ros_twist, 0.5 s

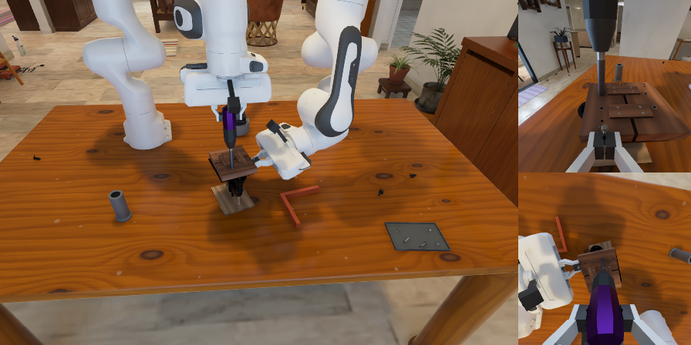R 452 -19 312, 5 -2 -100, 14 -99 3, 33. L 424 54 148, 31 -93 -21, -95 -31 0, 2. Camera 1118 3 669, -78 6 -63, 7 100 1

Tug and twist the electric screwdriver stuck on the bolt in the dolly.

right_twist: {linear: {x: -0.001, y: 0.006, z: -0.001}, angular: {x: -0.06, y: -0.02, z: 0.00}}
right_gripper: {position: 0.023}
left_twist: {linear: {x: 0.002, y: -0.005, z: 0.000}, angular: {x: 0.00, y: 0.00, z: 0.00}}
left_gripper: {position: 0.000}
